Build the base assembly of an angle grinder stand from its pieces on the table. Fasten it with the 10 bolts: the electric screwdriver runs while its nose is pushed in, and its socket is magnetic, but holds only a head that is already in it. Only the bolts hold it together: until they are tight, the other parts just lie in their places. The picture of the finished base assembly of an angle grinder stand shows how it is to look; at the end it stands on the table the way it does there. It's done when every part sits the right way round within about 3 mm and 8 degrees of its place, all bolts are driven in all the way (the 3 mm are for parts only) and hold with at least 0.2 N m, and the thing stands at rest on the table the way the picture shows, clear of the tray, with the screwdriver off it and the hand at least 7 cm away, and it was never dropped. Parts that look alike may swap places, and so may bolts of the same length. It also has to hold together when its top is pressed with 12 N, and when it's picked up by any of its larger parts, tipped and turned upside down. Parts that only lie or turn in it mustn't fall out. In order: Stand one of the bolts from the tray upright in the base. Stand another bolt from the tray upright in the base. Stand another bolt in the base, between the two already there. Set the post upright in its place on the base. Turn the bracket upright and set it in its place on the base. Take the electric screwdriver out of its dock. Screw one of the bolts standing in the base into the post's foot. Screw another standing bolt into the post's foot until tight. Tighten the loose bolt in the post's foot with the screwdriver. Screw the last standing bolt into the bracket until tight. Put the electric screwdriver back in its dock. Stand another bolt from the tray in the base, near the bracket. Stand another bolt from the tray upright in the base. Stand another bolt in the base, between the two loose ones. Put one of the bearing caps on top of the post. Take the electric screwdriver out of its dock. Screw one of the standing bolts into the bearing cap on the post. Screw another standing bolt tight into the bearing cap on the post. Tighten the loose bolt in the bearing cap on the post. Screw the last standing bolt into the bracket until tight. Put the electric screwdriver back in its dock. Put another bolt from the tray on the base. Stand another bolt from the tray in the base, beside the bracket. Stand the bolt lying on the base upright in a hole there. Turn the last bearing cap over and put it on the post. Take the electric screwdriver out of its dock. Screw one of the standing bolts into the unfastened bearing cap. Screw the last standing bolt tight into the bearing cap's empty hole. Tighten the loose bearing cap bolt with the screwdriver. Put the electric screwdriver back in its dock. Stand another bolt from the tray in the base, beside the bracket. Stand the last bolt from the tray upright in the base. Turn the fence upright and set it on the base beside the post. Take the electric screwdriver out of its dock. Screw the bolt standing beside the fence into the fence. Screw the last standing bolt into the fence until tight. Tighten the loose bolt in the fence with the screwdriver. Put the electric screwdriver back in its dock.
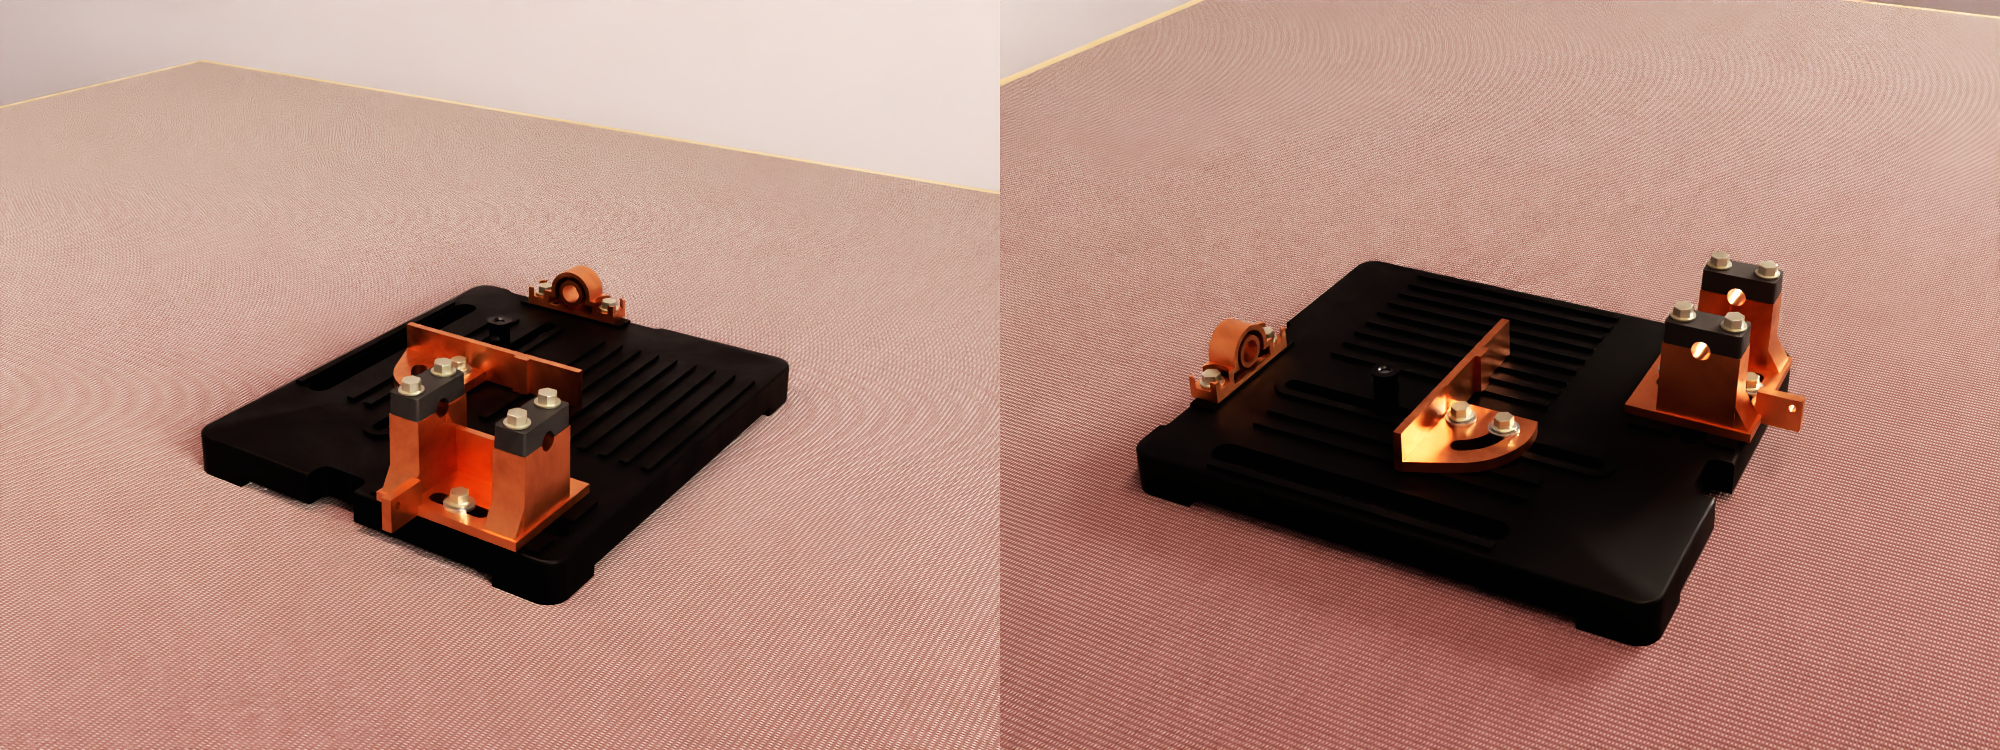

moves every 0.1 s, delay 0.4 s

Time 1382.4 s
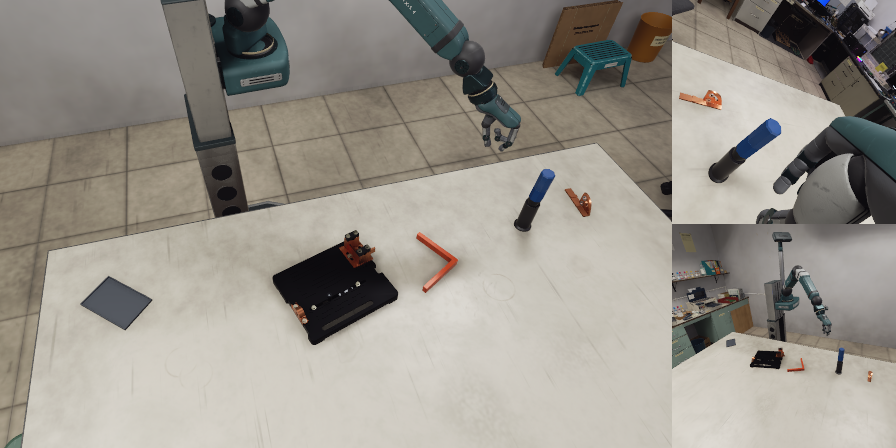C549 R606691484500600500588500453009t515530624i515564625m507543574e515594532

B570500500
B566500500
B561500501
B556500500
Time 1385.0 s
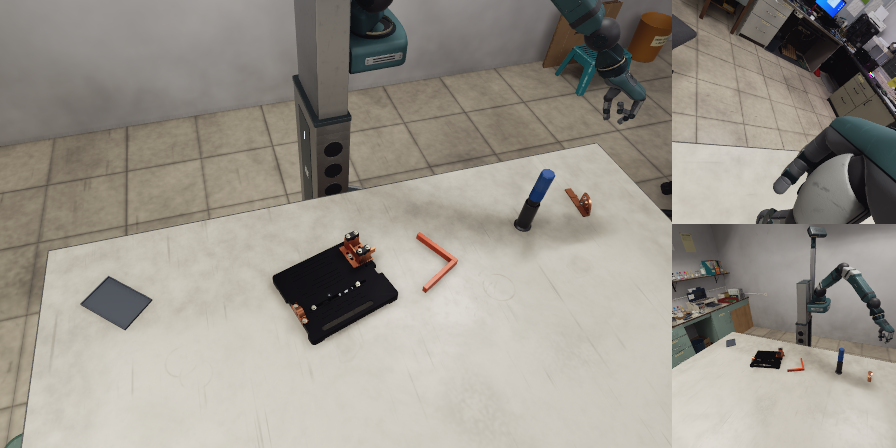C549 R682691508500600500588500453009t515530624i515564625m507543574e588594555

R500501500499499500500
R499504499498498500500
R499510498497496500500
R499516497494494501500
R500521496492491501500
R499525495490489501500
R499529495489488501500
R499530495488488500500
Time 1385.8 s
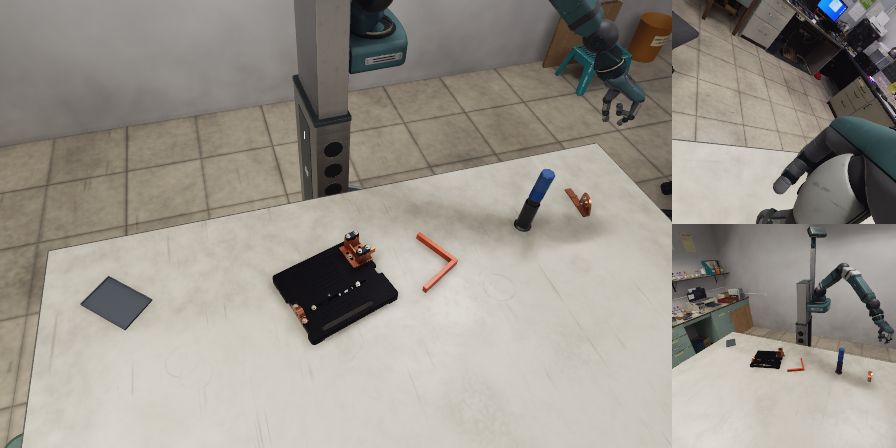C549 R682694508500600497590499456009t515530624i515564625m507543574e589596554

R500530494488488500500
R499530493487488501500
R499529493487488501500
R498530493487488502500
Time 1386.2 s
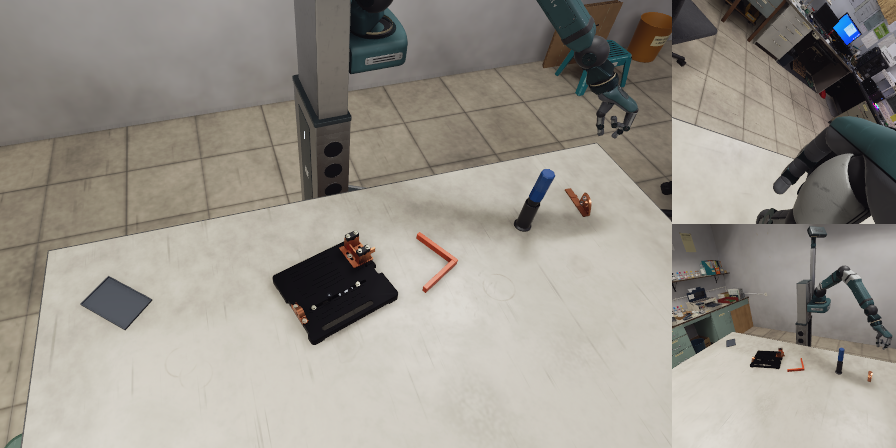C549 R682705505500598482596495472009t515530624i515564625m507543574e592601552

R498530494487489502500
R497530494487489501500
R497529494487489501500
R497530494487489502500
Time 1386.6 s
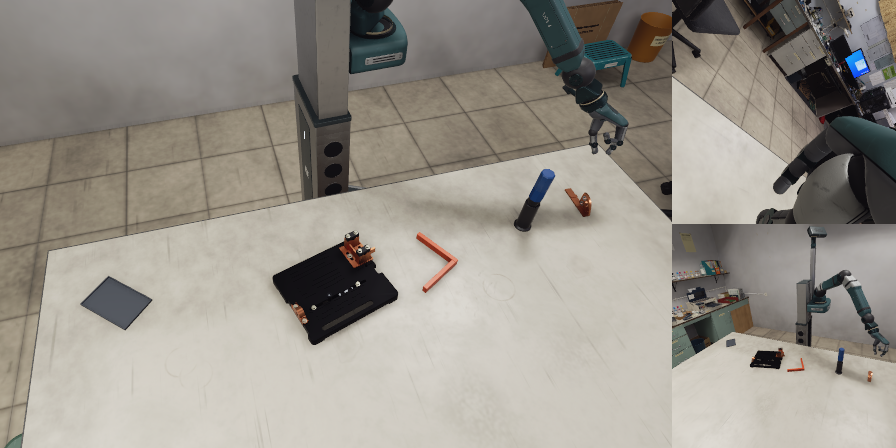C549 R682717502503594465599493490009t515530624i515564625m507543574e595609550

R499528494487490502500
R499525495489491501500
R499519497491494501500
R499513498494496501500
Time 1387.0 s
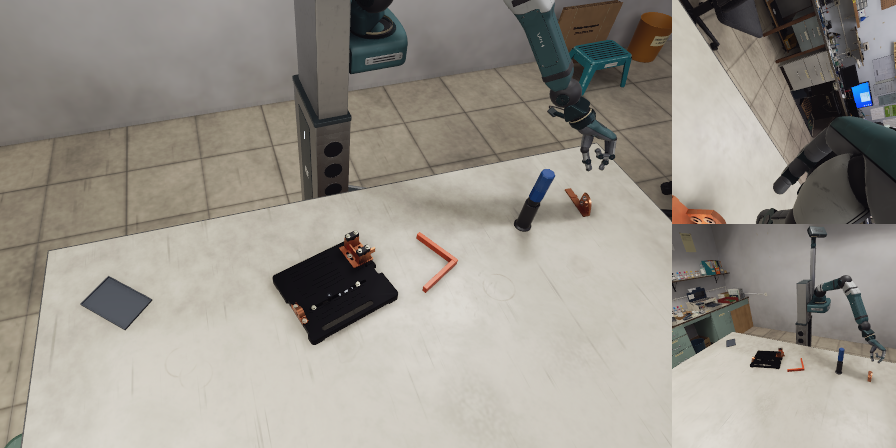C549 R681729498507586449600495507009t515530624i515564625m507543574e598618548

R499507499496497500500
R500503500
R500501500500500500500
hold
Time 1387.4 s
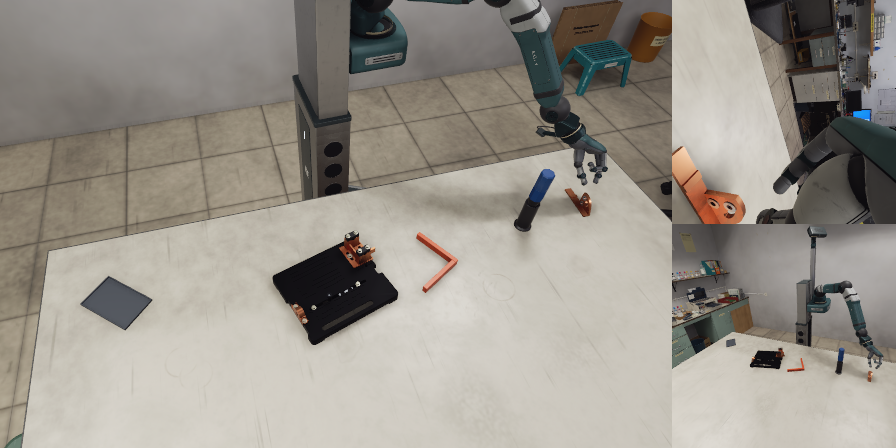C549 R681738496512578438598499518009t515530624i515564625m507543574e599625547

hold
hold
hold
hold
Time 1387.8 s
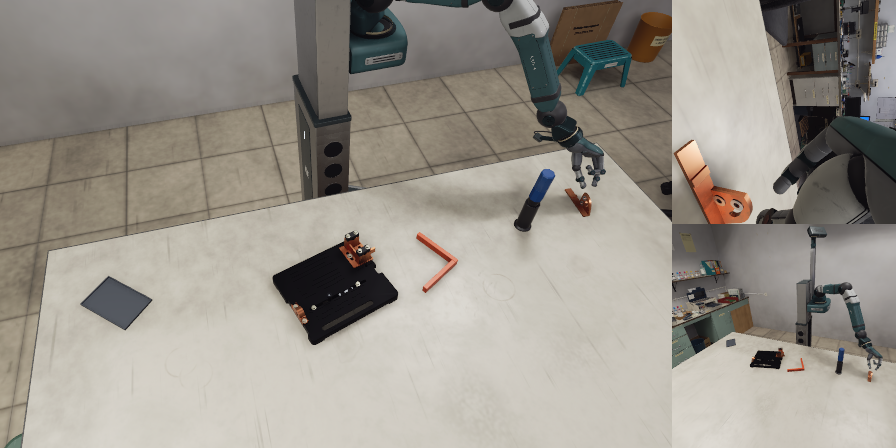C549 R681739496513576437598500520009t515530624i515564625m507543574e600626547

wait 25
R500501500
R500504500
R501508499500500499500
R501513496
R501517495499501499500
R501518495
R501515496
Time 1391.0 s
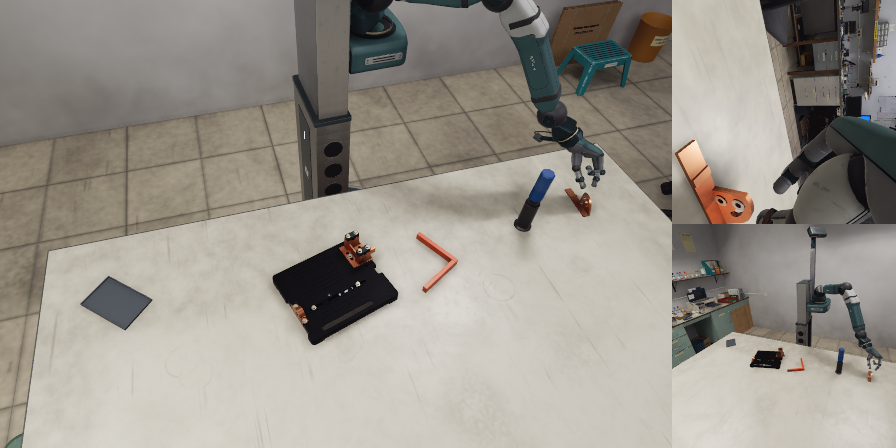C549 R680740496512577437598500519009t515530624i515564625m507543574e600628546

R501511497
R500508498
R500504499
R500502500
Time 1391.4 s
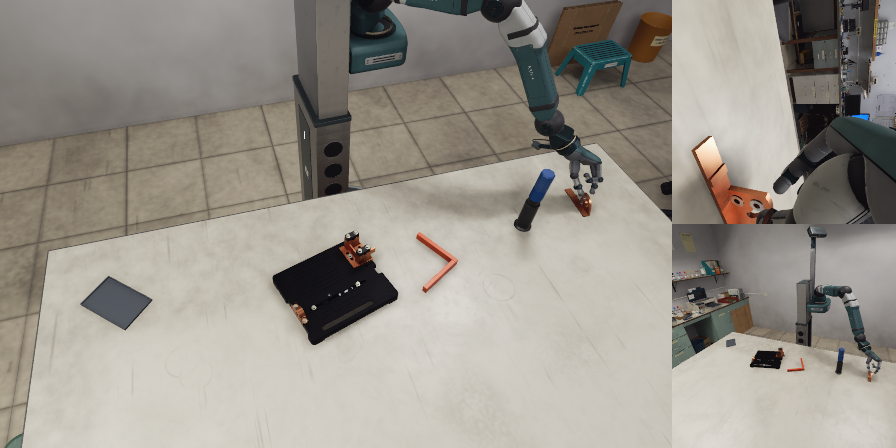C549 R681747493513576436598499519009t515530624i515564625m507543574e600635545

hold
hold
hold
hold
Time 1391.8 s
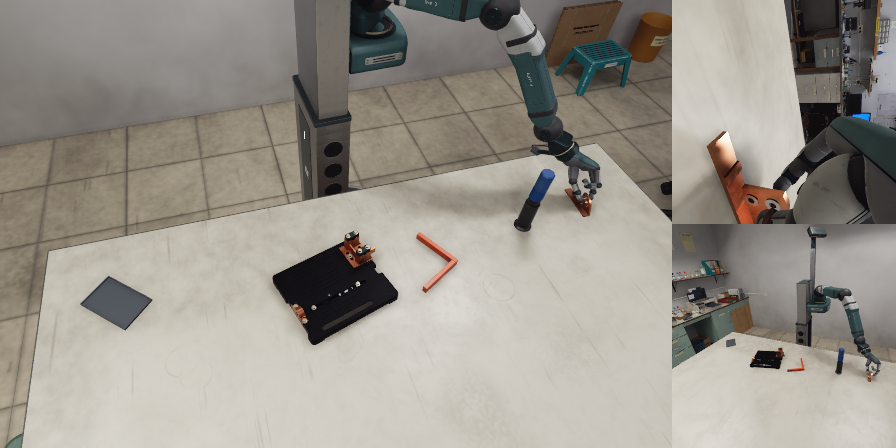C549 R681750493513576436598499518009t515530624i515564625m507543574e600637545

Rt500501500i500499500
Rt500505500i500495500
hold
Ri500495500
Rt500504500i501495500
Rt500504500i501495500
Rt500504500i501495500
Rt500504500i500495500
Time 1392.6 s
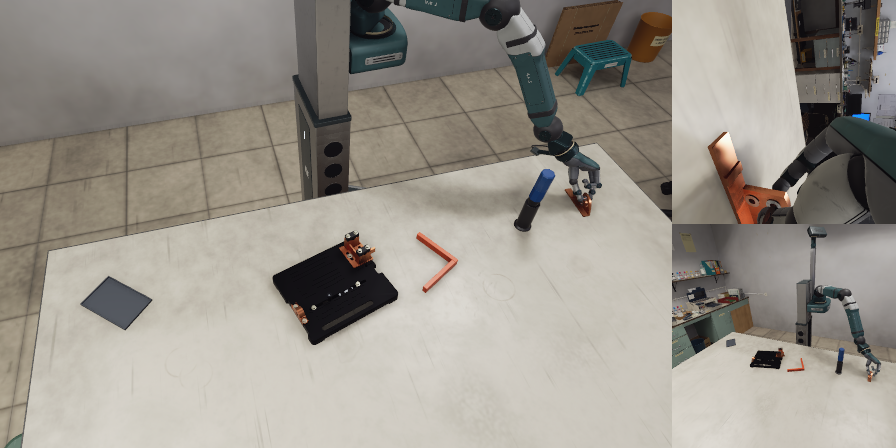C549 R681750493513576436598499518003t515534624i516560625m507543574e600637545

Rt500502499i500496499
Rt501507498i501492497m500500498
Rt501511496i502489495m500500497
Rm500500497
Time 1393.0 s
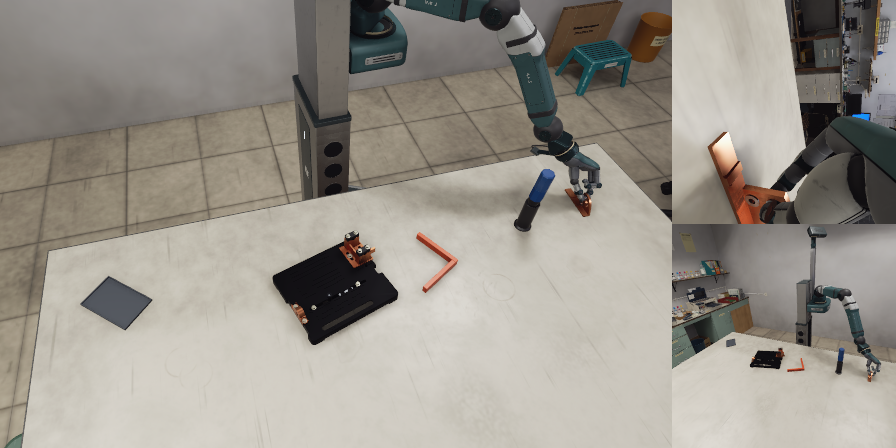C549 R681750493513576436598499518000t515537625i516556626m507543574e601637545

Rt502513496i502489496m500500497
Rt501512496m500500497
Rm500500497
Rm500500497
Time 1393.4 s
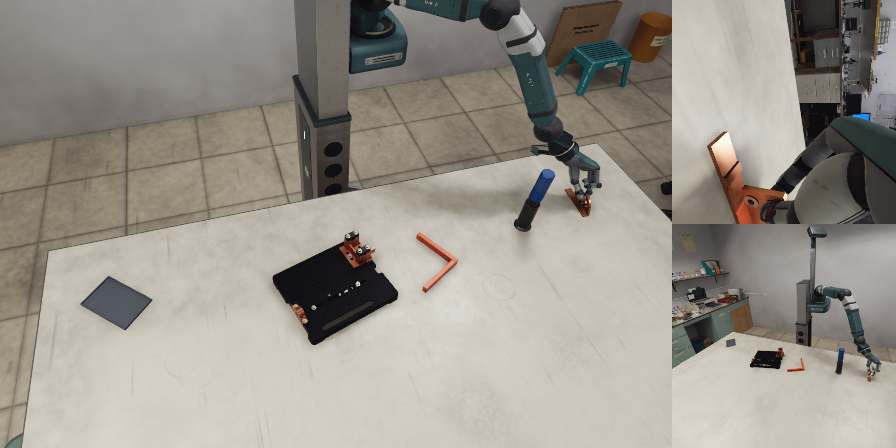C549 R681749493513576436598499518000t515538624i516553625m507543571e600637545

Ri502488495m500500497
Rm500500497
R499500500m500500497
R499496500
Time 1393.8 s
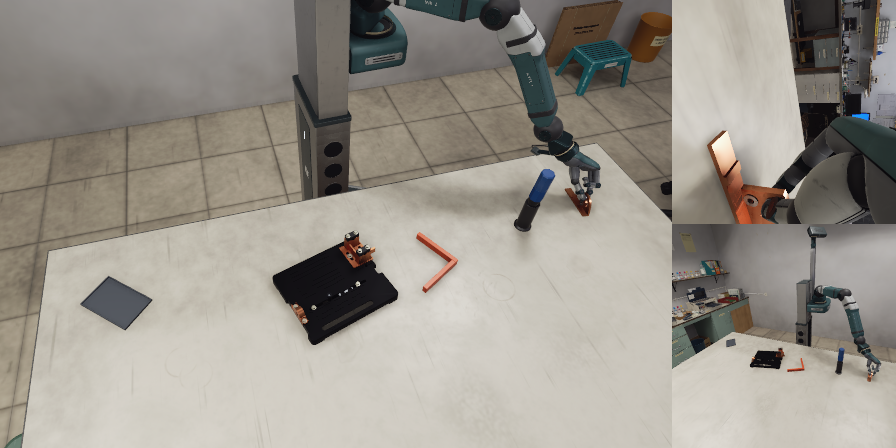C549 R681749493513576436598499518000t515539624i516554626m507543567e600637545

R500490500i502489496m500501498
R501482499
R500475499m500501499
R500477499
R499483500
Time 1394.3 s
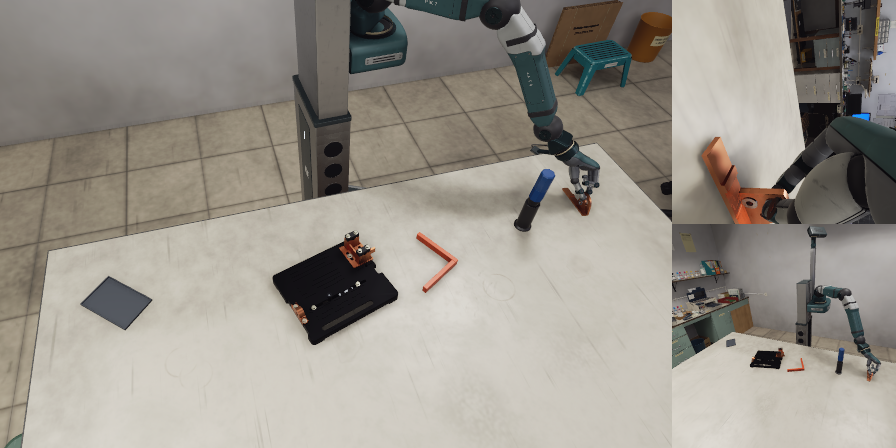C549 R681748493513576436598499518000t515539624i516553625m507544564e600635545

R499492500
Rt503510497
hold
hold
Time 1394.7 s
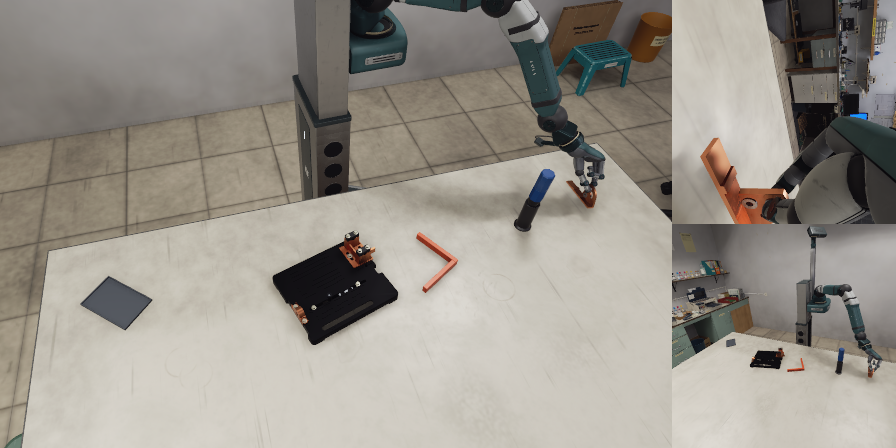C549 R681739493513576436598499518000t515539624i517553625m507545563e599628545

hold
R500499500t501511496
hold
hold
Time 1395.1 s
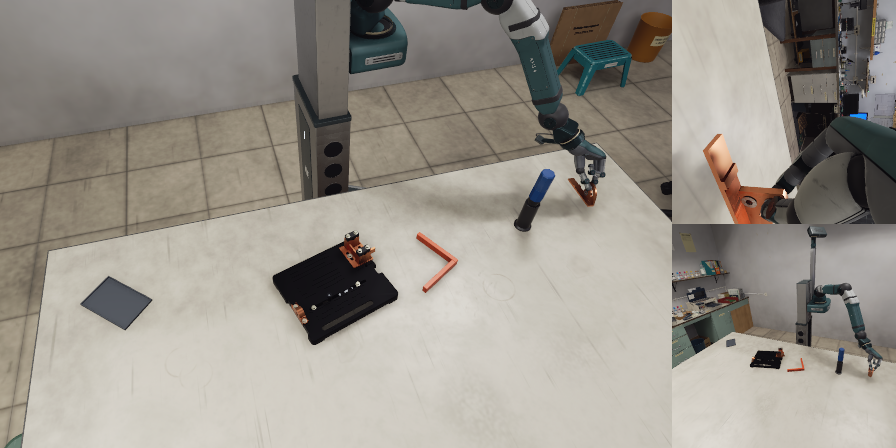C549 R681739493513576436598499518000t516539624i517553625m507545563e599627545

R500500500
hold
hold
hold
